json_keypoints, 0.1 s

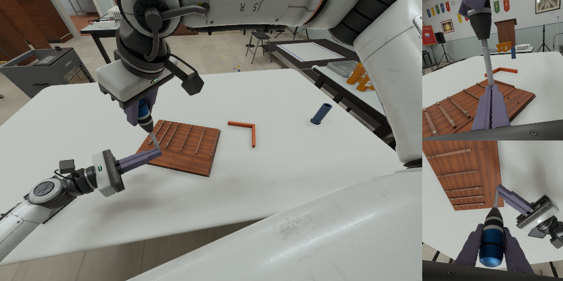R 471 49 256, 40 34 -85, -65 76 0, 37. L 458 51 105, 26 -96 -13, -96 -27 1, 1. Base. Head -20 50. Camera 143 -26 491, 60 -22 -77, -34 -94 0
{"right": {"points": [423.0, 8.7, 358.3, 489.3, 27.7, 255.9, 452.0, 71.1, 255.9]}, "left": {"points": [426.7, 165.6, 121.4, 448.0, 48.1, 105.5, 468.3, 53.7, 105.4]}, "base": [0.0, 0.0, 0.000], "head": [-0.348, 0.874]}

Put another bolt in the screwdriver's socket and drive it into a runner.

{"right": {"points": [427.3, 4.2, 359.3, 487.1, 34.5, 256.9, 452.0, 66.4, 256.9]}, "left": {"points": [426.5, 165.6, 121.0, 448.2, 48.2, 105.6, 467.5, 53.5, 105.5]}, "base": [0.0, 0.1, 0.000]}
